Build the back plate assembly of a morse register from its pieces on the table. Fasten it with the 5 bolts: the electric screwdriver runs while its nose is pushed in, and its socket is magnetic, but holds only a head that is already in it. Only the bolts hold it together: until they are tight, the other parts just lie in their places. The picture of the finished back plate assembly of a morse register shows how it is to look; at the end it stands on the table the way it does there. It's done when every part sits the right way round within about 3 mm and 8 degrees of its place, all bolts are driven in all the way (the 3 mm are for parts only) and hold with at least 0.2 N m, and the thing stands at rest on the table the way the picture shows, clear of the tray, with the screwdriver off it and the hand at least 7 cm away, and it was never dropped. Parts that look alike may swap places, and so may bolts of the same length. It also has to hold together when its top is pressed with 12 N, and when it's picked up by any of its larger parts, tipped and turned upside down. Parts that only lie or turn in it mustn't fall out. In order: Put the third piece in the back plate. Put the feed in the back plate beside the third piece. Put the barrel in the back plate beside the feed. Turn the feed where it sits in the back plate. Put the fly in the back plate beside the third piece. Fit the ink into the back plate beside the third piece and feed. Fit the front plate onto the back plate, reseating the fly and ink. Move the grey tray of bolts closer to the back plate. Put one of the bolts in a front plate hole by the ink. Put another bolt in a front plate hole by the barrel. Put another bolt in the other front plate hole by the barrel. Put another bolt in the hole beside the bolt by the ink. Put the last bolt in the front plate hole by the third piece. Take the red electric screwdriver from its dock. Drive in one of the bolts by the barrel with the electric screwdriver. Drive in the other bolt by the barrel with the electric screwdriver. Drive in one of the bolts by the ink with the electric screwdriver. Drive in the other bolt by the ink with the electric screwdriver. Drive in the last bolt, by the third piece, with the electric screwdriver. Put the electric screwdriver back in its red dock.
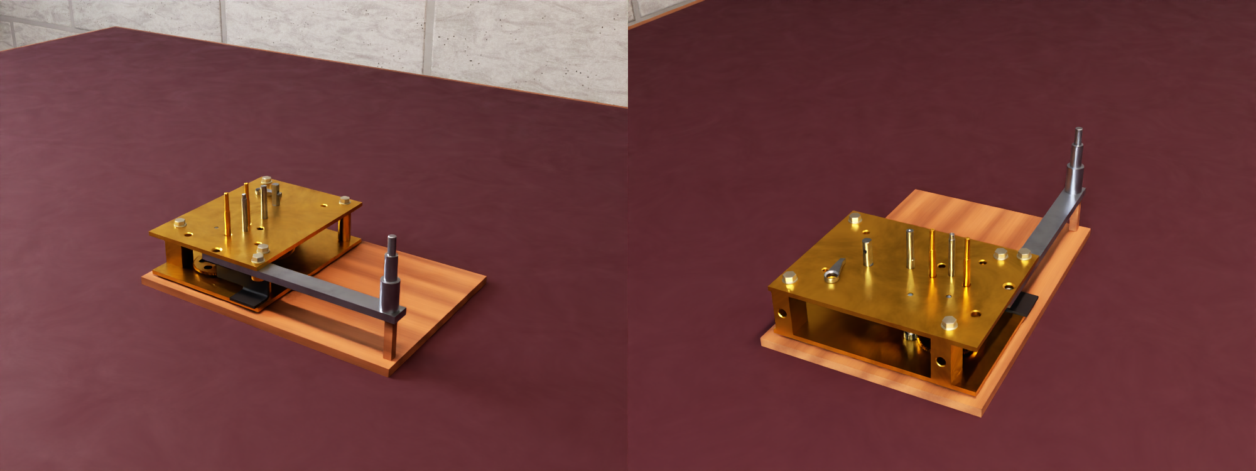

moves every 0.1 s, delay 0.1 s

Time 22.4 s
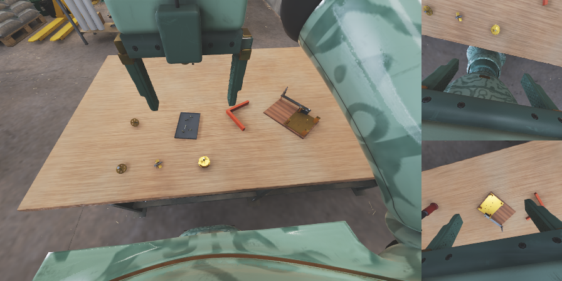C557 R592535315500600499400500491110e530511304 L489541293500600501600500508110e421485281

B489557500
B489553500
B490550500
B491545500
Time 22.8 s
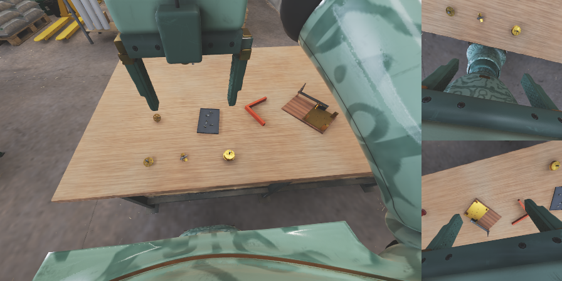C557 R592535315500600499400500491110e530511304 L489541293500600501600500508110e421485281

B492540500
B494534500
B495528500
B496522500
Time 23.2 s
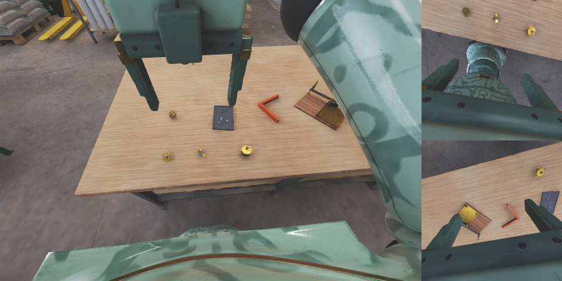C557 R592535315500600499400500491110e529511304 L489541293500600501600500508110e420485281

B497515500
B498507500
hold
hold
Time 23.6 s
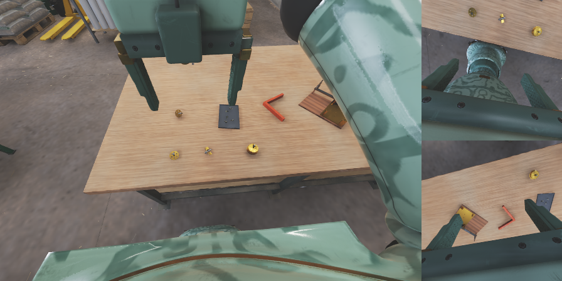C557 R592535315500600499400500491110e528511303 L489541293500600501600500508110e418485281

hold
hold
hold
hold
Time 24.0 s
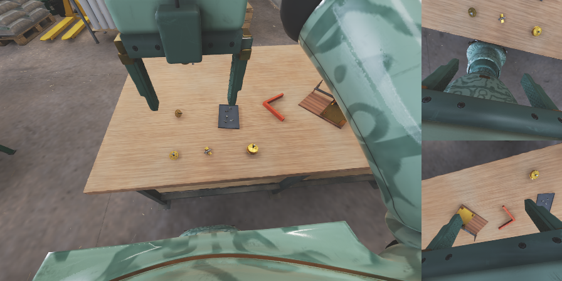C557 R592535315500600499400500491110e527511303 L489541293500600501600500508110e418485280

hold
hold
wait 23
L499503500500501500460
L496508501501503501460
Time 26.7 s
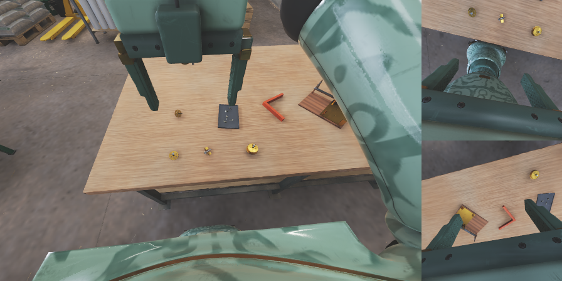C557 R592535315500600499400500491110e527511303 L489541293500600501600500508110e418485280

L492517503502505502460
L489527505503508502460
L485538508503511503463
L481544510503514504500
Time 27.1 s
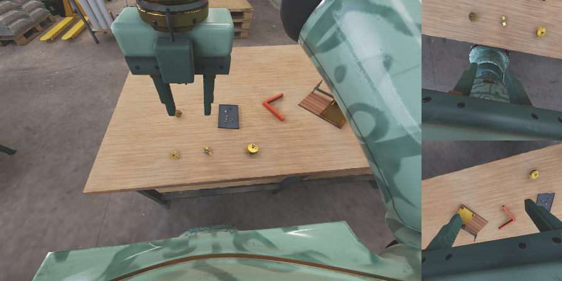C557 R592535315500600499400500491110e527511303 L486548294498600503600502501035e416489283

L479547510504515505500
L480548510504515505500e489534516
L480548510504515505500
L480548510504515506500
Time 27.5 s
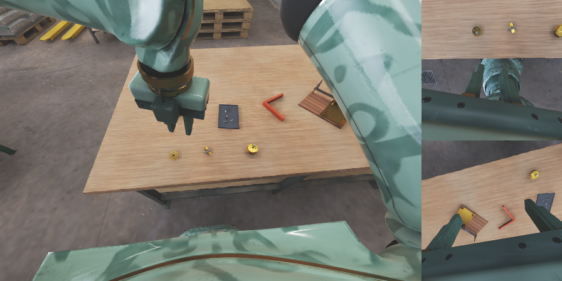C557 R592535315500600499400500491110e527511303 L478569299492599509598509480028e411502290

L481549510503514506500
L482548511503513506500e491539509
L484544509503511505500
L487538507502508503500
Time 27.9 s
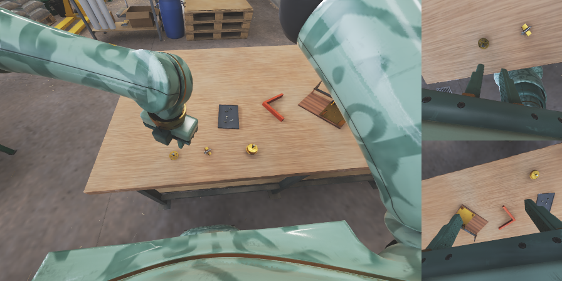C557 R592536316500600499400500491110e527512303 L470590304487598515590518461028e407518295

L491528505501505502500
L495518503
L498509501
L499503500
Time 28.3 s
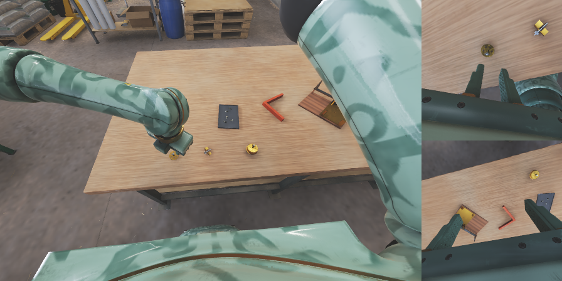C557 R592535316500600499400500491110e527511303 L466603306485597518586522454028e405528296

hold
hold
hold
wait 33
L498504501500502501500
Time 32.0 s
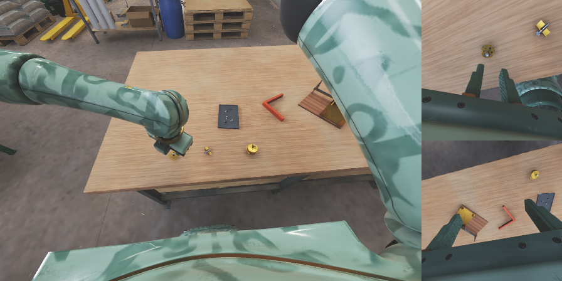C557 R592535316500600499400500491110e527511303 L465603307485597518586522454028e405529296

L496509503500504501500
L494516505499506501500
L492523507498507501500
L492527508498507502500
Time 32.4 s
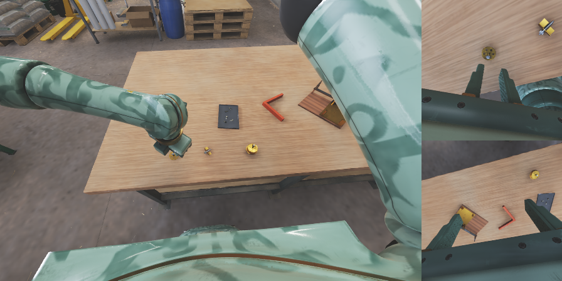C557 R592535316500600499400500491110e527511303 L464607308485597518583523449028e403532296

L493526507499506502500
L495521505
L496515503e496516498
L498510502
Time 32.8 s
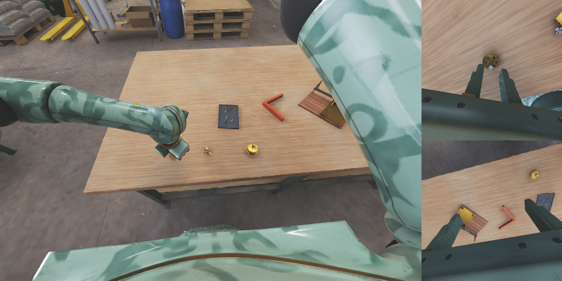C557 R592535316500600499400500491110e527511303 L461618311484597517578524442028e402541295

L499506501
L499502500
hold
L500500500
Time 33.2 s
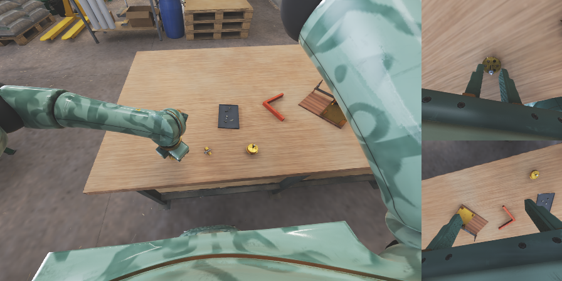C557 R592535315500600499400500491110e527511303 L460621311484597518578524442028e401544294

L500500500500501500472
hold
hold
hold
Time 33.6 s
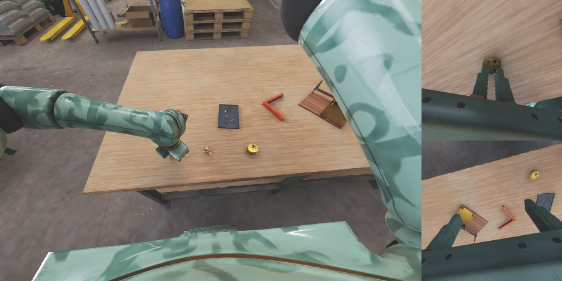C557 R592535315500600499400500491110e527511303 L460621312484597518578524442008e401544294

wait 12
L501496500
L501490500
L500479500
L500467499
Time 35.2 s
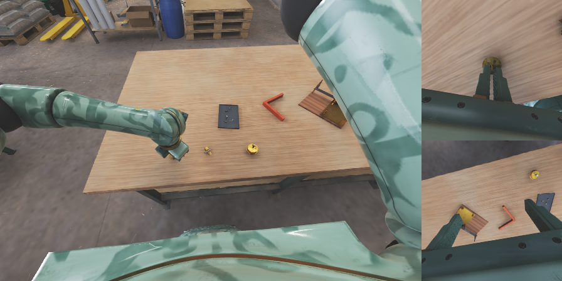C557 R592535315500600499400500491110e527511303 L460619312484597518578524442008e401543294

L500459498
L500457499
L500462499
L500474500
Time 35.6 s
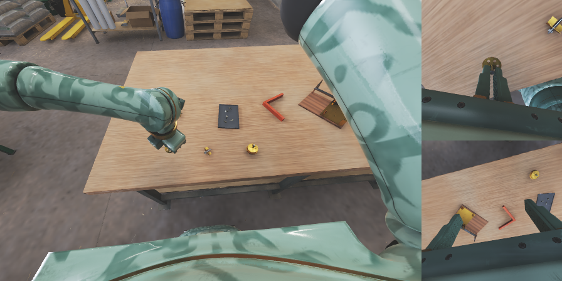C557 R592535315500600499400500491110e527511303 L460603311484597518578524442008e400531294

L500485500
hold
hold
hold
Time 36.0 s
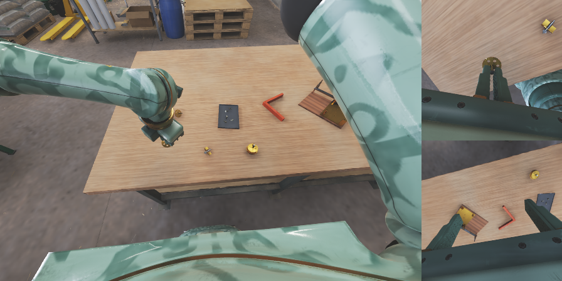C557 R592535315500600499400500491110e527511303 L460596311484597518578524442008e400525293

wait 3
B500499500
B500495500
B500490500
B500485500
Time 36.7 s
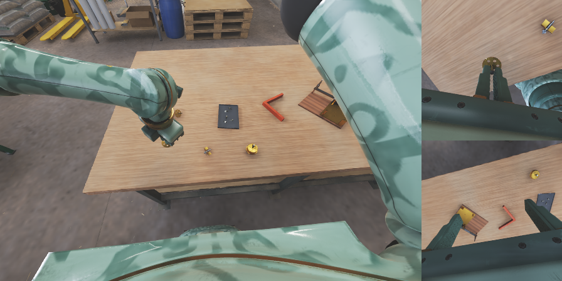C557 R592535315500600499400500491110e528511303 L460596311484597518578523442008e400525293

B500480500
L501499500 B500474500
B500469500
B500465500
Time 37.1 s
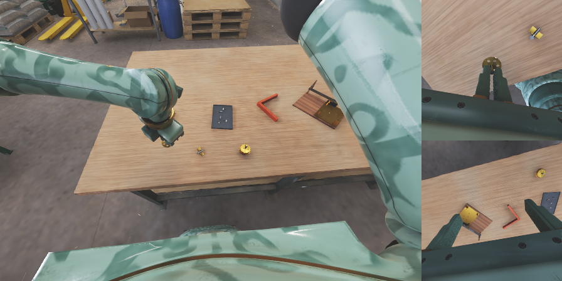C557 R592535315500600499400500491110e528511303 L461596311484597518578523442008e400525293

B500461500
B499456500
B499452500
B500448500
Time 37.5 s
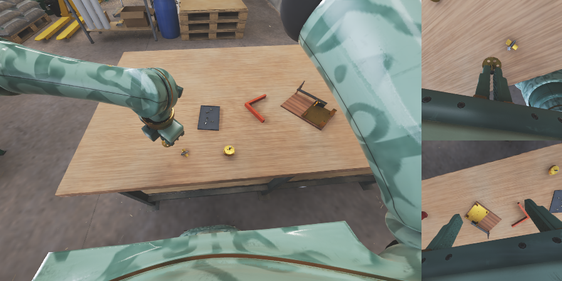C557 R592535315500600499400500491110e528511303 L461596312484597518578523442008e400525293

B500445500
B500442500
B500439500
B500436500
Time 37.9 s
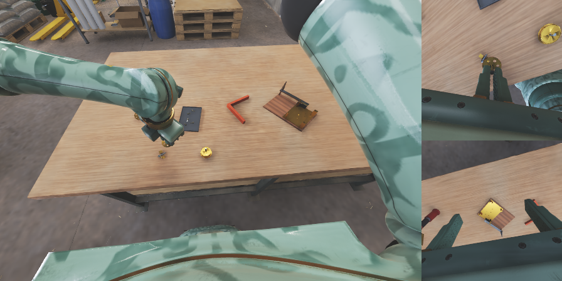C557 R592535315500600499400500491110e527511303 L460596312484597518578524442008e400525293

B499435500
B499434500
B500433500
B500433500
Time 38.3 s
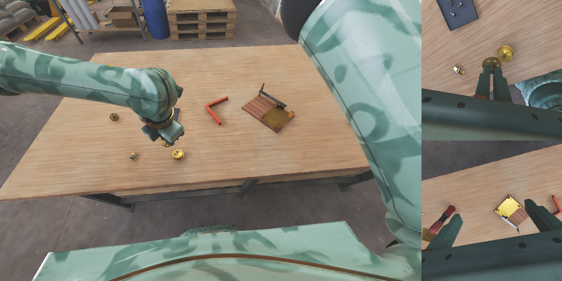C557 R592535315500600499400500491110e527511303 L460596312484597518578524442008e400525293

B500433500
B500432500
L500499499 B499433500
B499435500
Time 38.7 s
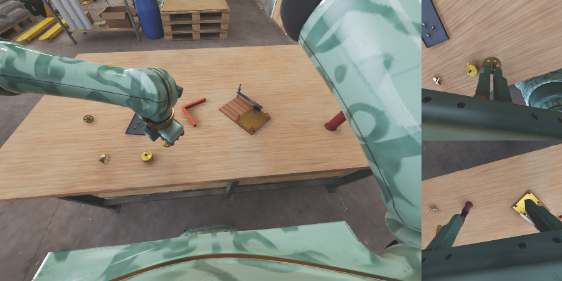C557 R592535315500600499400500491110e528511303 L461596312484597518578524442008e400525293

B500436500
B500439500
B500441500
B500444500
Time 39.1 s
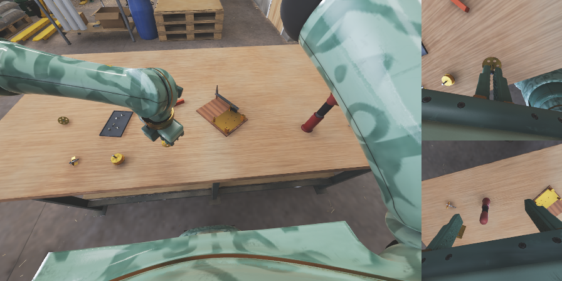C557 R592535315500600499400500491110e527511303 L460596311484597518578524442008e400525293

B500447500
B499451500
B499455500
B500458500
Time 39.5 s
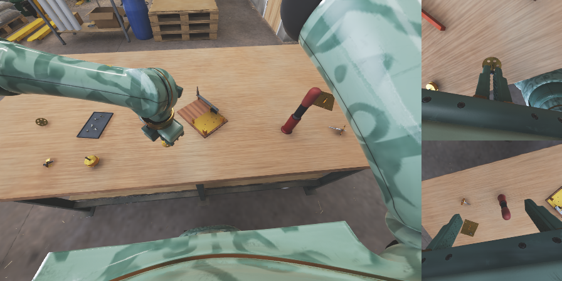C557 R592535315500600499400500491110e527511303 L460596311484597518578524442008e399525293

B500463500
B500468500
B500473500
B500478500
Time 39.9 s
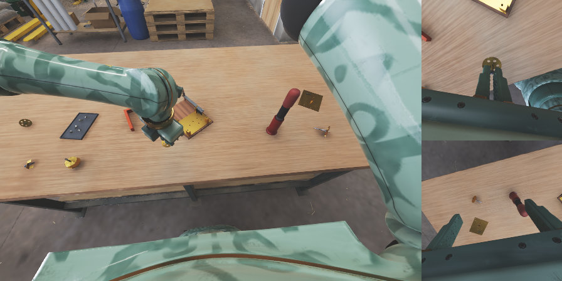C557 R592535315500600499400500491110e527511303 L460596311484597518578524442008e399525293

B500483500
B500489500
B500494500
hold
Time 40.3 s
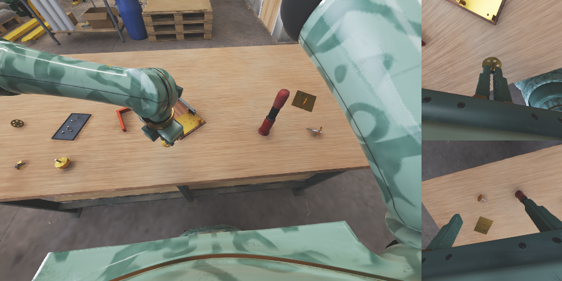C557 R592535315500600499400500491110e527511303 L460596311484597518578524442008e399525293

hold
hold
hold
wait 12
L501500503500498499500
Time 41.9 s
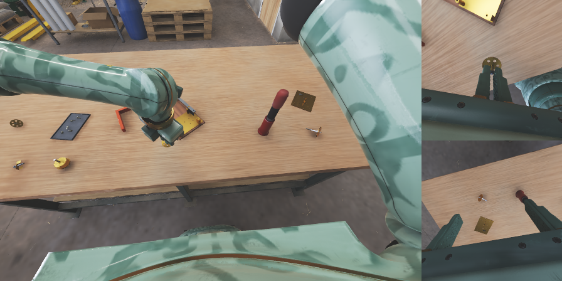C557 R592535315500600499400500491110e527511303 L460596311484597518578524442008e400525293

L503501507500494498500
L505502516500488497500
L508504526500481495500
L511505536500475493500
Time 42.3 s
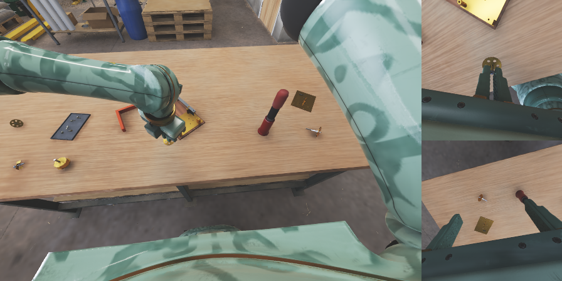C557 R592535315500600499400500491110e527511303 L462596315485598516583521449008e401526294

L512506542500470491500
L513507546499468491500
L514507548499466492500
L515507547499467493500
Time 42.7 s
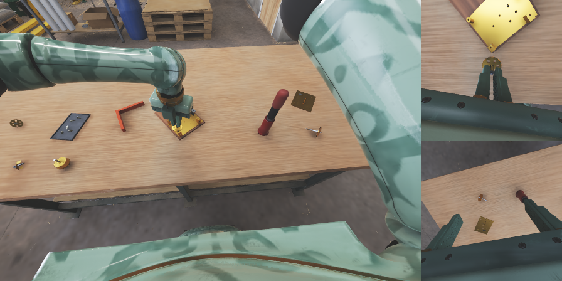C557 R592535315500600499400500491110e527511303 L466599332490599509599511487008e408529297

L514509544498468494500
L511510537498473495500
L508511529499479496500
L505510519500486498500
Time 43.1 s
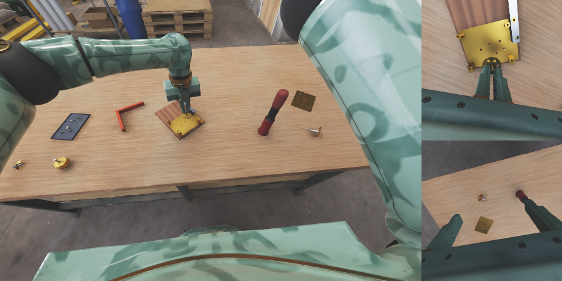C557 R592535315500600499400500491110e527511303 L472603350496600501595503532008e422534301

L503508509501493499500
L502505503
hold
hold
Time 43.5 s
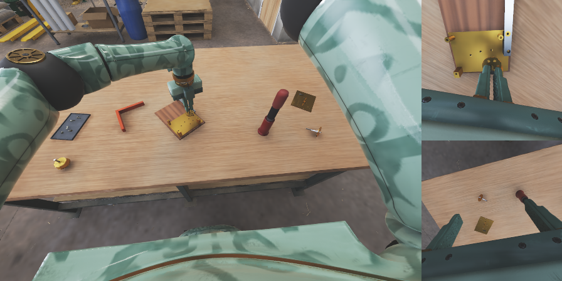C557 R592535315500600499400500491110e527511303 L474607356498600501590501544008e428538302

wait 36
L500500499
L501502499
L502507499500499501500
L503512500
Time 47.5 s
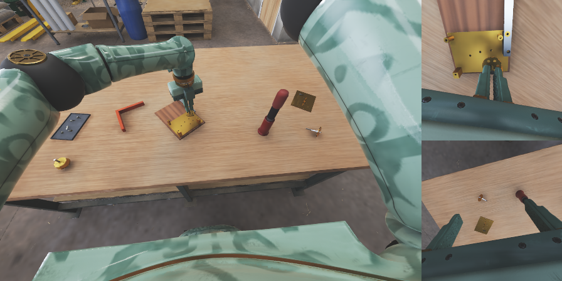C557 R592535315500600499400500491110e527511303 L474608356498600501590501544008e428538302

L503515500501500501500
L502516499
L501514499
L500510500
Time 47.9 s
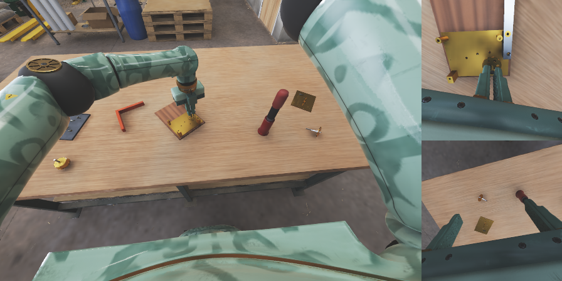C557 R592535315500600499400500491110e527511303 L475614356497600502589502545008e430542302

L500505500
hold
hold
hold
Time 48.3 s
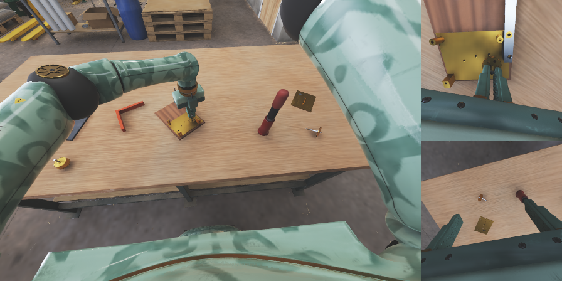C557 R592535315500600499400500491110e527511303 L475617356497600502589502545008e431544302

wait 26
L500501499500499500500
L500503500500497500500
L500503500500497501500
L500502499
L500501499500499500500
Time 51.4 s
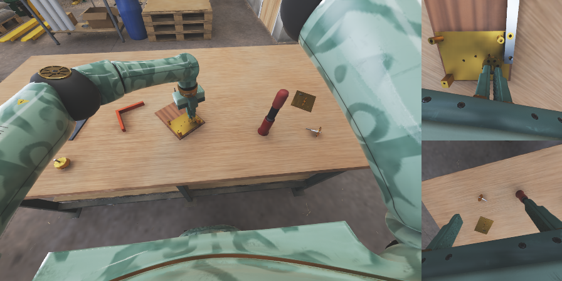C557 R592535315500600499400500491110e527511303 L475618356496600501588502547008e431544302

L500501499
hold
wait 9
L500498500
L501497500
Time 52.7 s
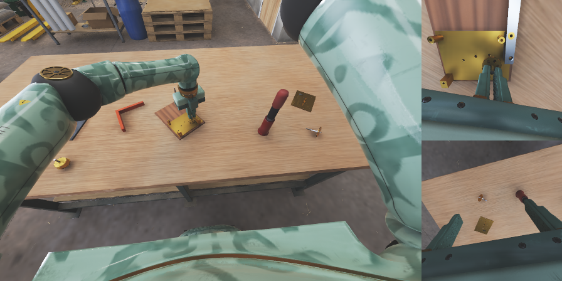C557 R592535315500600499400500491110e527511303 L475618356496600502588502548008e431544302

L502498501
L502499500
hold
L500500500
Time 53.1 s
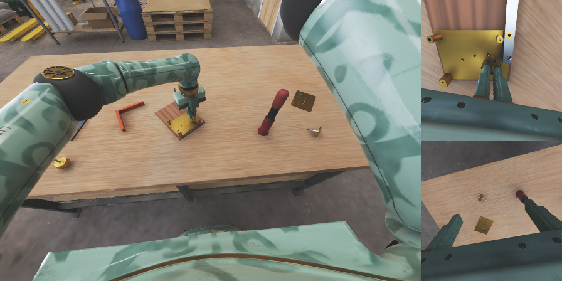C557 R592535315500600499400500491110e527511303 L476618356496600501588502548008e432544302

L500501500
L500502499
L500502499
hold
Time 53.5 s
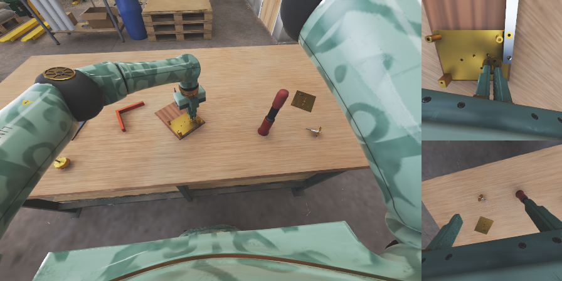C557 R592535315500600499400500491110e527511303 L476618356496600501588502548008e432545302

L500500500
hold
hold
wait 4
L500499500501500500514
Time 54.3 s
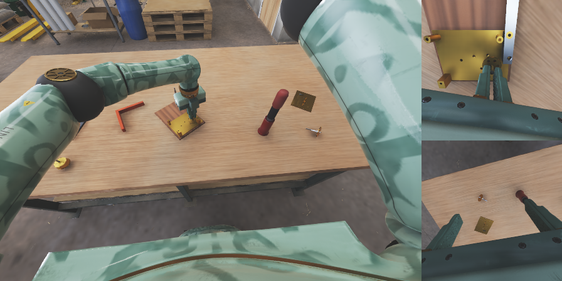C557 R592535315500600499400500491110e527511303 L476619356497600501588502548008e433545302

L500499500501500500511
hold
L500498499
L500496499
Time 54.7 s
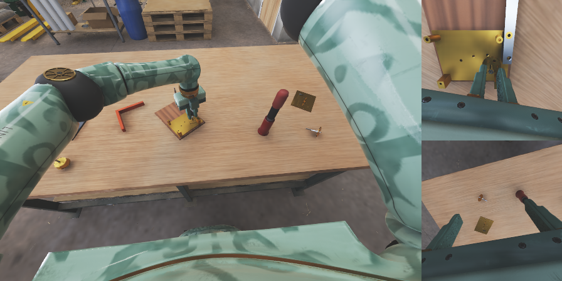C557 R592535315500600499400500491110e527511303 L476619356497600502588502548019e432545302

L500491499
L500487499
L500481499
L501475499
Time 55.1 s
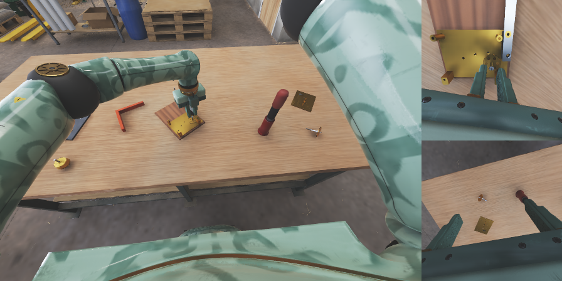C557 R592535315500600499400500491110e527511303 L476615356497600502588502548019e431543302

L501472500
L500472500499501500540
L499477499499500500540
L500484499500500500540
